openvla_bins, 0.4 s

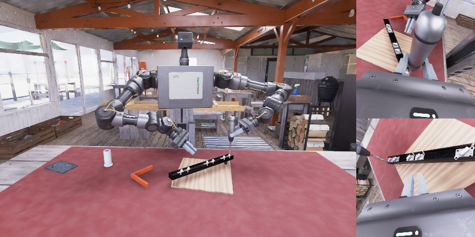R 82 177 1061, 74 67 -2, -53 56 -64, 11. L 297 84 1096, -87 48 10, -3 -24 97, 35. Base. Camera 527, 0 -97 -24

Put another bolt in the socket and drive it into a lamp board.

56 136 117 170 162 147 22 128 128 128 128 128 128 1 128 128 128
